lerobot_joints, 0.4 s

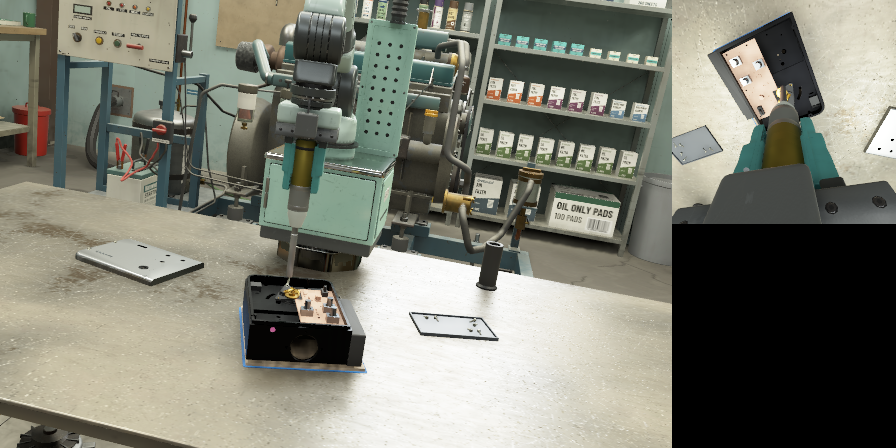R joints -7 27 2 107 -2 45 2, 454 38 265, 0 0 -100, 14 -99 0, 34. Camera 1536 284 501, -95 -16 -26, -20 97 14
{"j1.pos": -6.9, "j2.pos": 27.3, "j3.pos": 2.3, "j4.pos": 107.1, "j5.pos": -1.7, "j6.pos": 45.4, "j7.pos": 2.2, "grip.pos": 36}

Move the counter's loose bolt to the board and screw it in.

{"j1.pos": -13.9, "j2.pos": 34.8, "j3.pos": 2.8, "j4.pos": 92.1, "j5.pos": -2.2, "j6.pos": 52.9, "j7.pos": 9.6, "grip.pos": 25}
